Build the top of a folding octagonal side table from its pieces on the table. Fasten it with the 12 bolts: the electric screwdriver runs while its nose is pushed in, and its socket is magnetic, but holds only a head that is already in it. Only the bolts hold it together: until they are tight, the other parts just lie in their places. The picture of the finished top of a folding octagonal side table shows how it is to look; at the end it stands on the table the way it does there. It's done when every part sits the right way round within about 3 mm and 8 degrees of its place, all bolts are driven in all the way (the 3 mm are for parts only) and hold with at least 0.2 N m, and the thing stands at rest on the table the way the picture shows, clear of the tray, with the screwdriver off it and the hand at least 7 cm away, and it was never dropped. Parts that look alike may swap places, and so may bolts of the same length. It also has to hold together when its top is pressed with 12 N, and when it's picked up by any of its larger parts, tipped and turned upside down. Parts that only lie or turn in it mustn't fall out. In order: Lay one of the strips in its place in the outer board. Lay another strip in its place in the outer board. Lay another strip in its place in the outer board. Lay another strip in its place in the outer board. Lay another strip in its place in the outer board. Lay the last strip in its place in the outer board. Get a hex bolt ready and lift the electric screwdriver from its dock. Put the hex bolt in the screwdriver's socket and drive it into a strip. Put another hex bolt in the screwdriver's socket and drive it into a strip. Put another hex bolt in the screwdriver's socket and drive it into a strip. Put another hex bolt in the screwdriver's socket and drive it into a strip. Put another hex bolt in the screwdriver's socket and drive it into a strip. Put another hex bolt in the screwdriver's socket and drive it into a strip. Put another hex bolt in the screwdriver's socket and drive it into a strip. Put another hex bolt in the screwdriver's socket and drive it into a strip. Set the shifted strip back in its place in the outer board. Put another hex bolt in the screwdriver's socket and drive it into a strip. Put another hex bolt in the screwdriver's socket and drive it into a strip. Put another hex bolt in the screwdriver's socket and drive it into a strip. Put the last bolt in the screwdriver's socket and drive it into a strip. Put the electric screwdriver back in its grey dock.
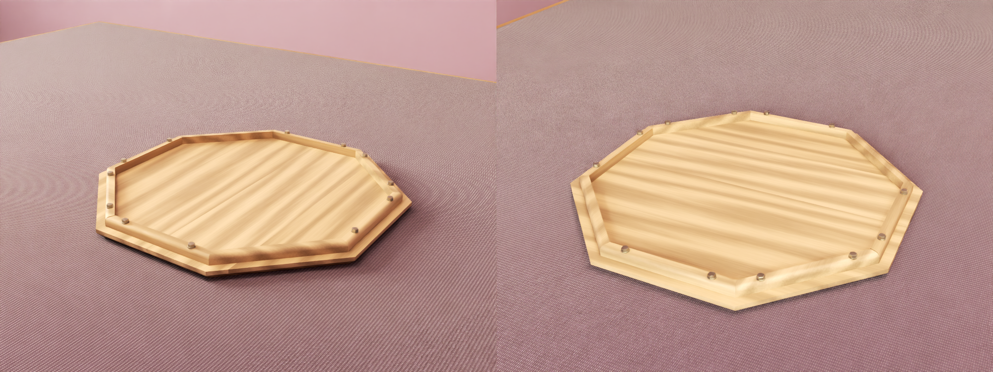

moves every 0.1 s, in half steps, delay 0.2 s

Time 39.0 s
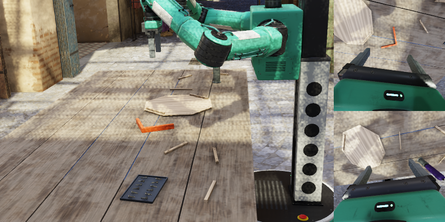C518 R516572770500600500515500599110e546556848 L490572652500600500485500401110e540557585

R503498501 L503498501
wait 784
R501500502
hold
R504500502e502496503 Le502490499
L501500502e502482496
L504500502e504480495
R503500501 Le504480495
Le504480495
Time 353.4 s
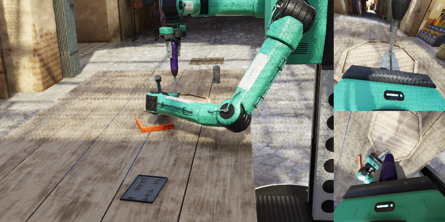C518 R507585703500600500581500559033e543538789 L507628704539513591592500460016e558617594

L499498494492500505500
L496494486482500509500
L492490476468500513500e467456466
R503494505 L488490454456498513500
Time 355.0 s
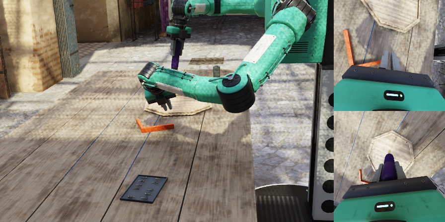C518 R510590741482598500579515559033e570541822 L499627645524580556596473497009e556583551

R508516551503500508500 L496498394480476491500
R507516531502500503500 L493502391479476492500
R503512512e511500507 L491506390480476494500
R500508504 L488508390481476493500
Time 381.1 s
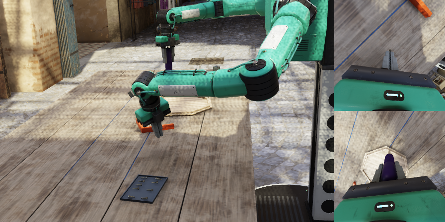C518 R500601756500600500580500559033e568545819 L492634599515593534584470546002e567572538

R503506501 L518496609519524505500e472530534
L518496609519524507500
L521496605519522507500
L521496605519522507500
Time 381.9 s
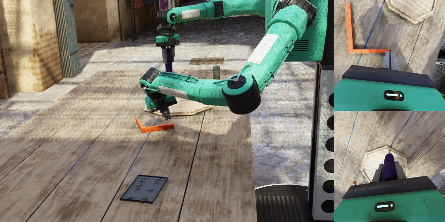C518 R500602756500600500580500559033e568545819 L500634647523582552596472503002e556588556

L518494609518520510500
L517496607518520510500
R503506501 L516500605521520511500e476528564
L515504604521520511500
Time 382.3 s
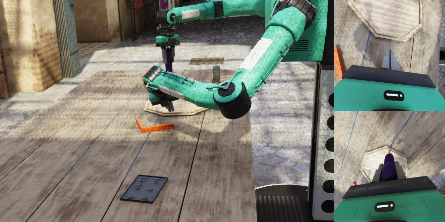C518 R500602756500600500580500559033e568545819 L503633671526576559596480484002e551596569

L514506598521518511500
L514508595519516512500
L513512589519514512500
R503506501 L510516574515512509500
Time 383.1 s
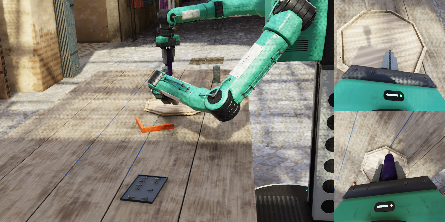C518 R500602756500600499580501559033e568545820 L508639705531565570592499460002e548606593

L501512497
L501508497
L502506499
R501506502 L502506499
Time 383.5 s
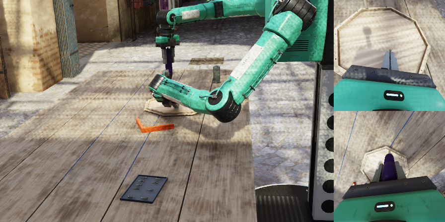C518 R500602756500600499580500559033e568545819 L508642705531565570592500460002e548607594

L500506500
R501508502
hold
hold
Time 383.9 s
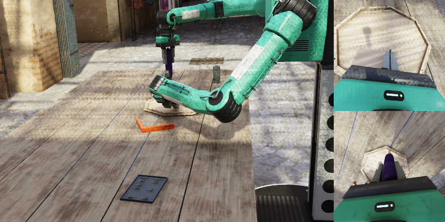C518 R500602756500600499580501560033e568545819 L508642706531564570592500460002e549607594

R502508499
hold
hold
R501508502
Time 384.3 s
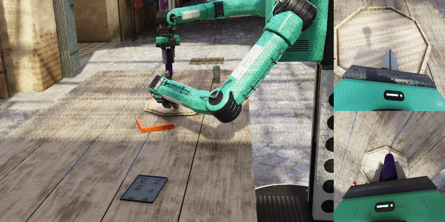C518 R500602756500600500580500559033e568546819 L508642705531564570592500460002e549607594

hold
hold
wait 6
R501500502
R502490503
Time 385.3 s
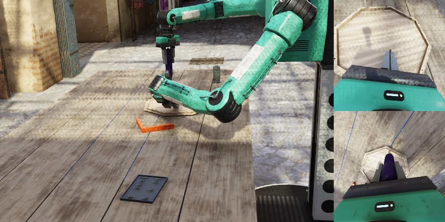C518 R500602756500600499580501559033e568546819 L508642705531564570592500460002e549607594

R503470501
R502448496 L502506499
R503422479
R505416462e477462481
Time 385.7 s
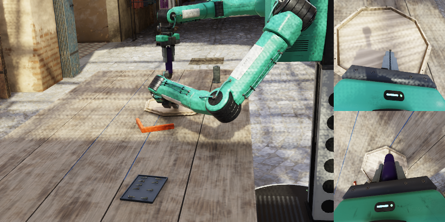C518 R500597756499600500581501559033e568543820 L507642706531564570592500460002e549607594

R508426441 L503500498500500500500e498498501
R511444423e458474463 L503492498
R513464407 L501478497510500496500
R509468400 L499464498521500492500
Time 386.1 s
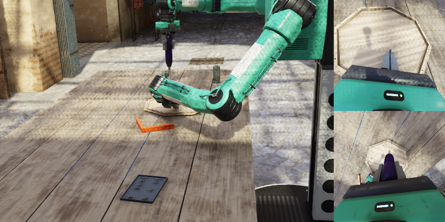C518 R501583746500600500581500559033e564538816 L508642706531564570592500460002e549606594

R512486398 L501462497531500485500
R509490400 L498456497541500482500
R510494409 L499462498542500481500
R512496417 L500470500539500483500
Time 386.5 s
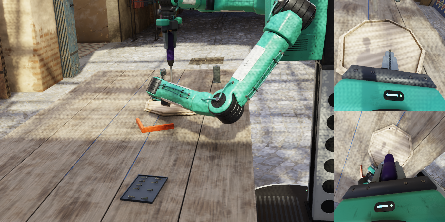C518 R503579725499600500580500559033e553535805 L507635705535549580592500460002e551608593

R513500433 L503476501534500486500
R512502450 L503482498526500489500
R509504469 L503488498519500493500
R506506482 L504492500511500495500
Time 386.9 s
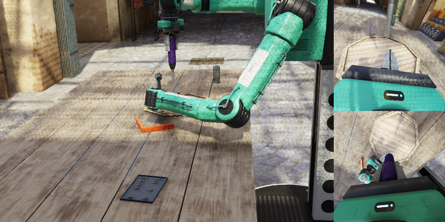C518 R505579707499600500581500559033e544535791 L507629705539518590592500460002e558615597

R503504493
Re498496497 L503496501502500499500
L502498499
hold
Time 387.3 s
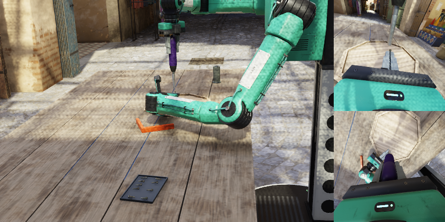C518 R506581705499600500580500559033e543535790 L507628704540512591592500460002e559616598

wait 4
L503498501
R503496498499500498500
hold
hold
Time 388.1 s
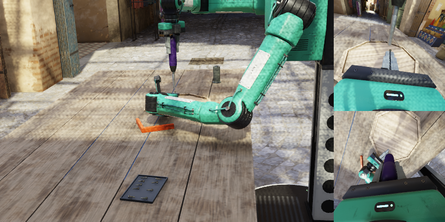C518 R506580705500600500580500559033e543535790 L507628704540512591592500460002e559616598

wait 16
R503502498
R507506496
R507508496
R505506497
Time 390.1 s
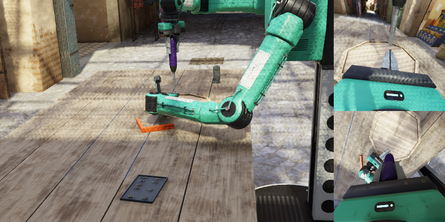C518 R506581705500600500580500559033e543536789 L507628704540512591592500460002e559616598

R503504498
R504504500
R503506501
R503508501
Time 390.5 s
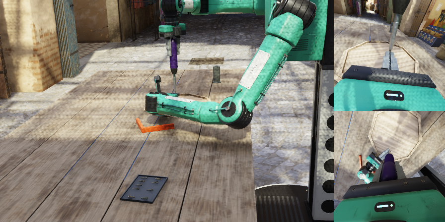C518 R506583704500600499580500559033e543537789 L507628704540512591592500460002e559616598

R503510501
R503512501
hold
hold
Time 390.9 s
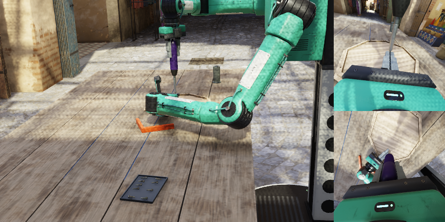C518 R507585704500600499580500559033e543538789 L507629704540513591592500460001e559616598

R503498501
R503494501
hold
hold
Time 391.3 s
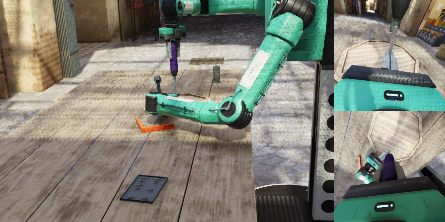C518 R507585704500600500580500559033e543537789 L507628704540513591592500460001e559616598

hold
hold
hold
R503498501
hold
hold
hold
hold
R503498501
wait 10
L502498499500500500515
hold
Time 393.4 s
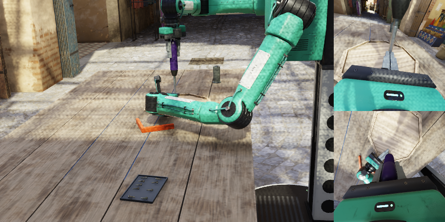C518 R507585704500600499580500559033e543538790 L507628704540513591592500460001e559616598

hold
hold
L502498499498500501500
L500498496493500504500
L498496489485500507500
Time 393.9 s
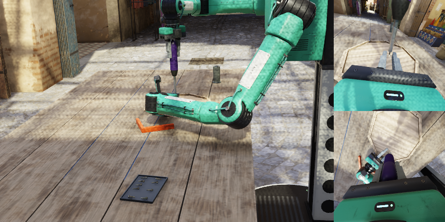C518 R507585704500600500580500559033e543538790 L507628704540513591592500460016e559616598

L495492480476500510500
R502496503 L489490464467500518500
R502496511499500503500 L488490439458502526500
R500496523 L484490418456506532500
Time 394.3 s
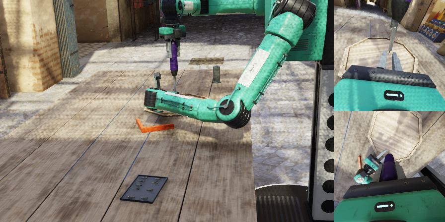C518 R507585704500600499580500559033e543538790 L506627702539524589592500460016e557613594

R499498543498500504500 L481492406463510535500
R495500564494500506500 L479496402471514532500
R492504585493500507500 L480500399477516531500
R487508597491500508500 L482502398482518528500
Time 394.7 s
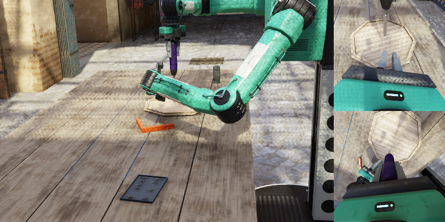C518 R506586711498600498580503559033e548538798 L502626683531560573588509454016e550599576

R486506598491500508500 L484502399485518526500e505462443
R487504597493500507500 L487500400489520524494
R487506597494500509500 L488502397490520522500
R489508596492502510500e566506558 L488500397490522522500
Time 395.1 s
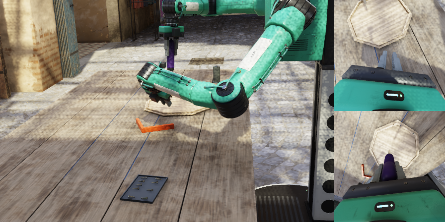C518 R502588732492599491580512559033e562542814 L498627661526575561579520441012e552591563

R491512592492502510500 L488502397490522522500e517466456
R492514582494500509500 L484500399491522520500
R496516566496500505500 L482500398491524520500
R498520546498500504500 L484504399488524519500
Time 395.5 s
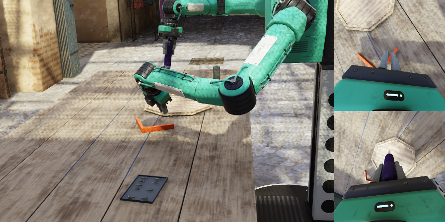C518 R500590750486598486579520557033e573542824 L495627641522582552566527430010e556586554

R499514524 L482502398488524519500
R503510508 L484502399490524518500
L488502397490524518500
R502498499498500501500 L489504396489524516500
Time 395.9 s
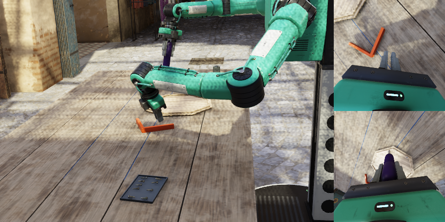C518 R499595761483597483579524557033e581544828 L491628619518589542548529417010e560579546

L489504396489526516500
R503496501 L488504397488526515500
L486502398488526515500
L483502397488526515500
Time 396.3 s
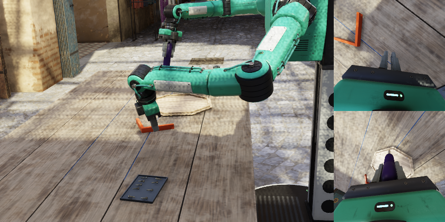C518 R499596761483597483579524557033e581544829 L488629593513594531525527407010e566571539

L482500398487526513500
L481500401487526513500
L483504400486526511500e502480492
L484506399486526511500
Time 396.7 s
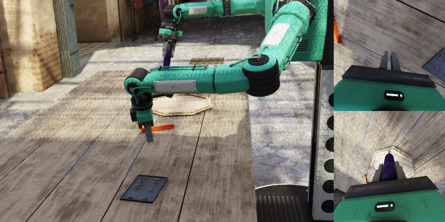C518 R499596761483597483579524557033e581544829 L483630571509598520503520402010e569567535

L485508401486526511500
L488514404485526510500
L488518409486524508500
L490522419488522507500
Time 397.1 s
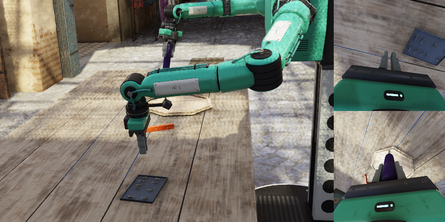C518 R499596761483597483579524557033e581545829 L480632549504599509483510402010e570564534

L494526440490516506500
L498526463493510504500
L501520483
L501514494
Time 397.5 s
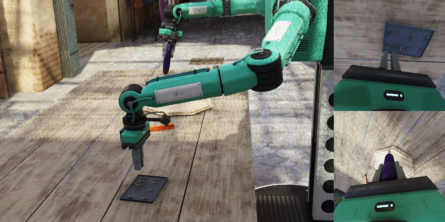C518 R499596761483597483579524557033e581544829 L478637534501600502469502405010e569565534

hold
hold
hold
hold
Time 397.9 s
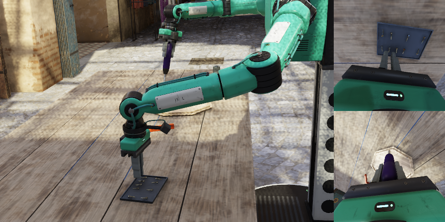C518 R499596761483597483579524557033e581544829 L477641532500600500467500405010e569566535

hold
hold
hold
hold
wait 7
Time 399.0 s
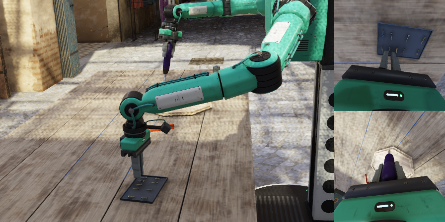C518 R499596761483597483579524557033e581545829 L478641532500600500468500405010e569566535

hold
hold
hold
hold
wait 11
